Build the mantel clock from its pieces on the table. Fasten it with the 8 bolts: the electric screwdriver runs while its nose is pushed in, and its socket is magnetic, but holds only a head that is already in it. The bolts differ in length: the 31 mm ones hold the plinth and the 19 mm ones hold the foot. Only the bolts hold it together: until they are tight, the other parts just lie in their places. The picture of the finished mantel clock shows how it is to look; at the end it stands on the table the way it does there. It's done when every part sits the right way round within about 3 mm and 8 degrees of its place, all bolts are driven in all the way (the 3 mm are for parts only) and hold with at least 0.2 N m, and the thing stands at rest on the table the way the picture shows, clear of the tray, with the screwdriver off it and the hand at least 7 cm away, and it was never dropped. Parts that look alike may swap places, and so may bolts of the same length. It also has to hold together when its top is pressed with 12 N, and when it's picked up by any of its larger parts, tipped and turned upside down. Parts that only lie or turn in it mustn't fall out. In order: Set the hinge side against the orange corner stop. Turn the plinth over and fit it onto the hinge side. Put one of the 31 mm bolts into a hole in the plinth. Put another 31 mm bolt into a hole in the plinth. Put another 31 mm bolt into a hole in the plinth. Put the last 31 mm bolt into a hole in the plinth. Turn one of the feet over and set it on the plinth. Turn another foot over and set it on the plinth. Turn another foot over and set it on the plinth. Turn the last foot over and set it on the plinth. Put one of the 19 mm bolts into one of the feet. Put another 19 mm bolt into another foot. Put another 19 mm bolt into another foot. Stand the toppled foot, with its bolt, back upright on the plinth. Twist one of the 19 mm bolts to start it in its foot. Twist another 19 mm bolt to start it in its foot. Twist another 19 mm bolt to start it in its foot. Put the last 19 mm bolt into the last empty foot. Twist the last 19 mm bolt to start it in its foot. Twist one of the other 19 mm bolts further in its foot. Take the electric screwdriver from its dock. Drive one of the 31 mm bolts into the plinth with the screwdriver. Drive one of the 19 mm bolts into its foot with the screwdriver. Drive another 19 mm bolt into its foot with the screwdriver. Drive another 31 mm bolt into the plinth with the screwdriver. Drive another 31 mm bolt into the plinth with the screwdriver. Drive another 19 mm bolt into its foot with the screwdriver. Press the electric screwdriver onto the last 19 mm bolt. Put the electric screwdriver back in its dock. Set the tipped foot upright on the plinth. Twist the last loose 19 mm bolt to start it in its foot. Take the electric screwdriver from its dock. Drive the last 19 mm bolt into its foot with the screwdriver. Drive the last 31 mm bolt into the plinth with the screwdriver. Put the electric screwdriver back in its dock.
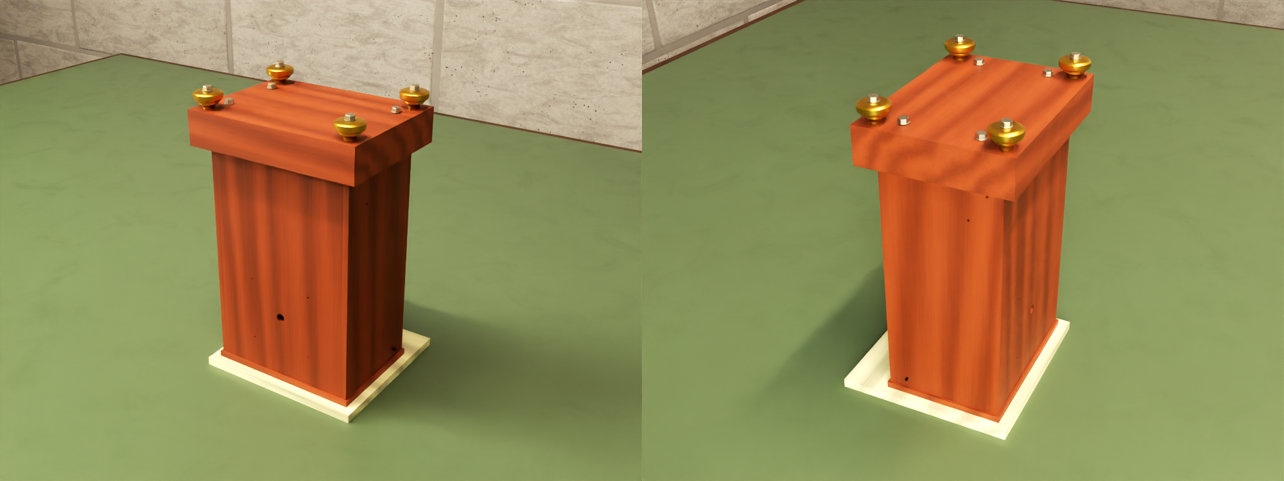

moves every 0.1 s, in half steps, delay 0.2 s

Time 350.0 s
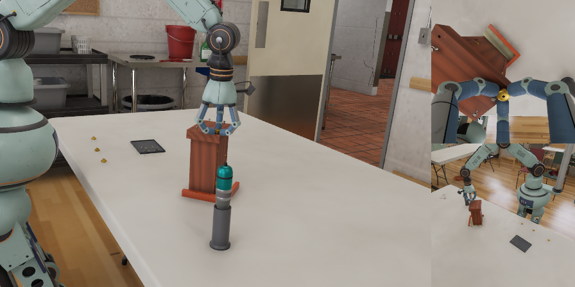C516 R508573519500600508491508401014t500485632i514507632m487507632e438461526

hold
hold
hold
hold
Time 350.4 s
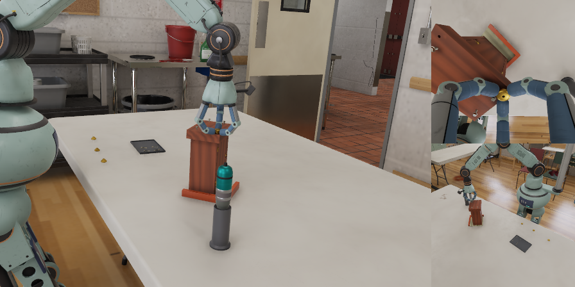C516 R508573519500600508491508401014t500485632i514507632m487507632e438461526

hold
Rt500502499i497498499m503499499
Rt500501500i499500500m501500500
R500500500t500498500i501501500m499501500
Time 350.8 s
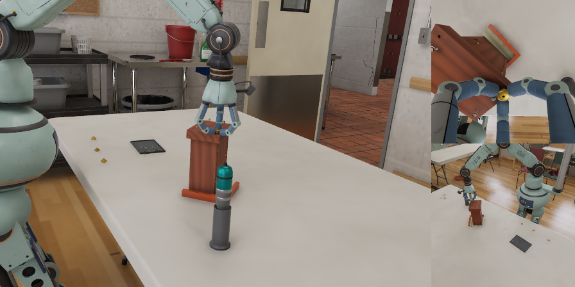C516 R508573519500600508491508401014t500485632i514507632m487507632e438461526

Rt500496500i503502500m497502500
Rt500496500i504502500m496502500
Rt500497500
Rm498501500
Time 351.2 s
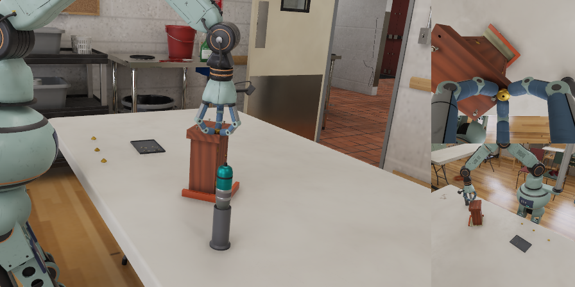C516 R508573519500600508491508401019t500482632i515508632m485508632e438461526

hold
hold
R500498500
R500496500
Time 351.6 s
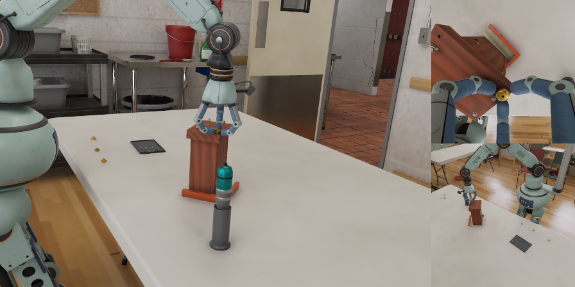C516 R508573519500600508491508401024t500480632i518510632m483510632e438461526

R500492500
R500488500t500499500
R500482500i500501500m499501500
R500478500
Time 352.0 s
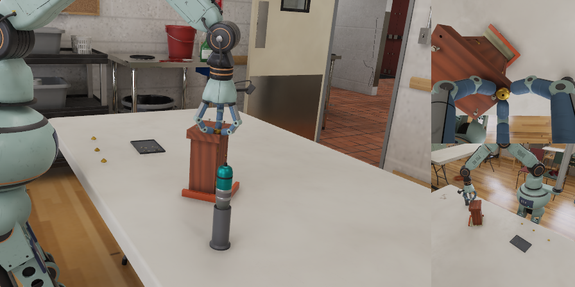C516 R508572519500600508491508401024t500480632i518510632m483510632e437460526

R500476500
R500480500
R500490500
hold
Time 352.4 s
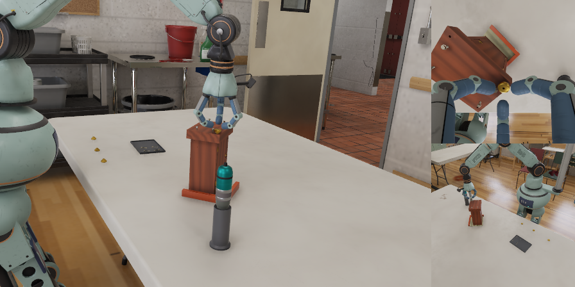C516 R508567520500600508491508401026t500479632i518511632m482510632e435458526

hold
hold
hold
hold
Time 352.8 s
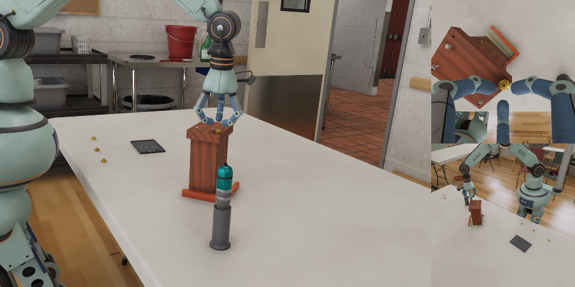C516 R508566519500600508491508401026t500479632i518511632m482510632e435458526

hold
hold
hold
hold
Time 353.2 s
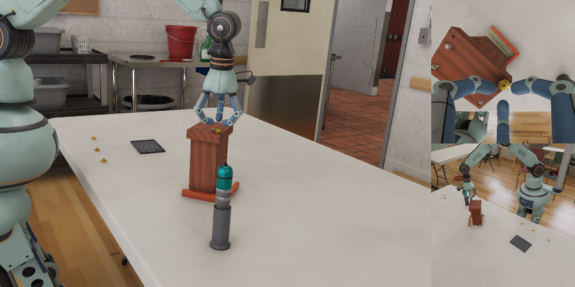C516 R508566520500600508491508401026t500479632i518511632m482510632e435458526

hold
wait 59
R500496500
R500478500
R500466500
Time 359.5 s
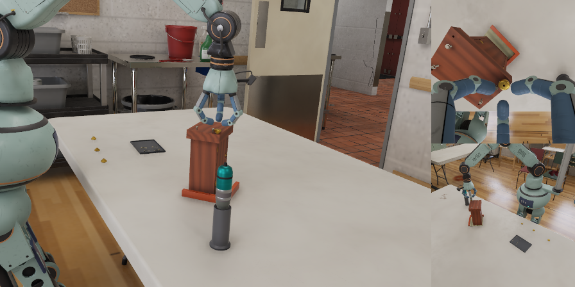C516 R508566520500600508491508401026t500479632i518511632m482510632e435458526

R500476500
hold
hold
hold
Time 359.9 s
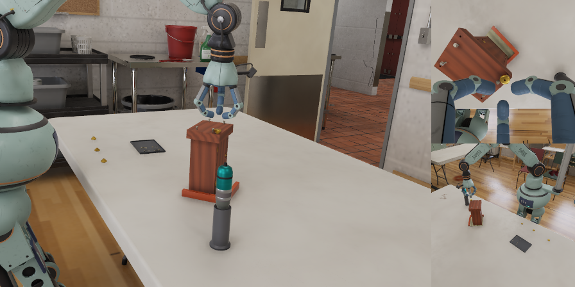C516 R508561520500600508491508401026t500479632i518511632m482510632e433456526

hold
B499499500
B497496500
B495491500
B492485500
B488480500
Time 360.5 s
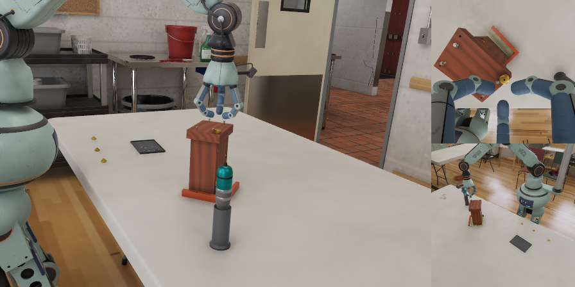C516 R508561519500600508491508401026t500479632i518511632m482510632e433456524

R501500497502500499500 B485476500
B483472500
B482469499
B481467499
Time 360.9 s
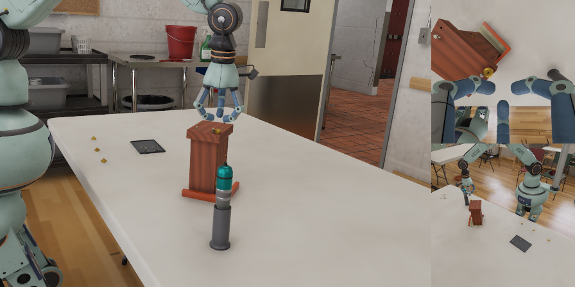C516 R508561508500600509491509401026t500479632i518511632m482510632e433456512

B479465500
B478464500
B478464500
B479465500
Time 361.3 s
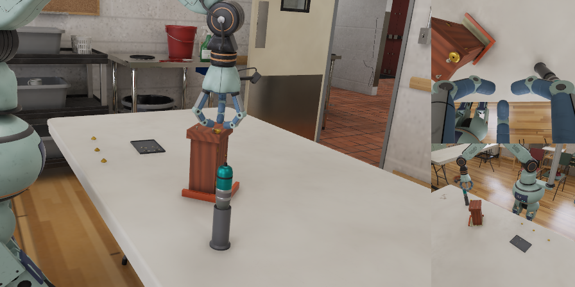C516 R508561490500600509491509401026t500479632i518511632m482510632e433456494

B480466500
B482468499
B483471499
B485475500
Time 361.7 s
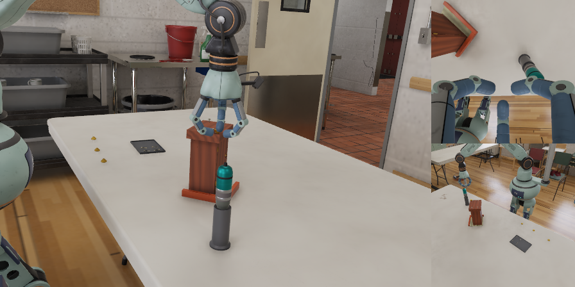C516 R508561472500600509491509401026t500479632i518511632m482510632e433456476

B487479500
B490484500
B493488500
R499500503 B496493500
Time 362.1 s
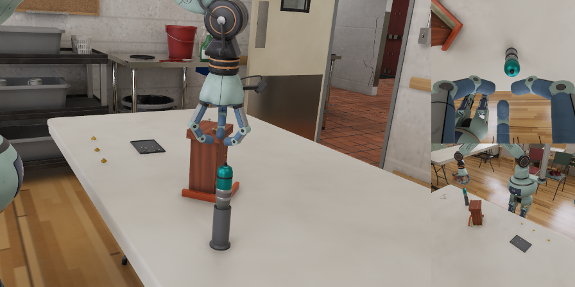C516 R508561459500600509491509401026t500479632i518511632m482510632e433456465

hold
hold
hold
hold
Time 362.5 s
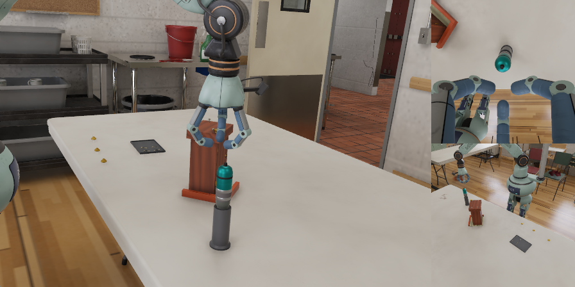C516 R508561456500600509491509401026t500479632i518511632m482510632e433456463

hold
hold
hold
hold
